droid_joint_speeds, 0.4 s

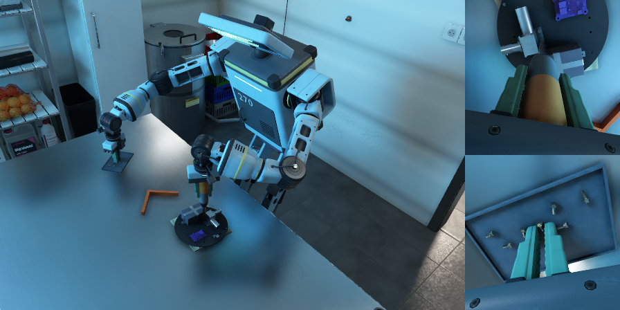R joints 89 33 -82 48 78 -74 -107, 615 -362 15, 0 0 -100, -85 -53 0, 8. L joints 85 34 -60 94 69 -106 -69, 521 203 167, -2 1 -100, 87 -50 -2, 34. Torso joints 448. Base. Camera 1127 1029 1113, -53 -60 -60, -77 64 5

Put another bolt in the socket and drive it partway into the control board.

[0.00, 0.01, 0.00, 0.01, 0.00, 0.00, 0.00, 1.00, 0.00, 0.00, 0.00, 0.00, 0.00, 0.00, 0.00, 1.00, 0.000, 0.000, 0.000, 0.000]
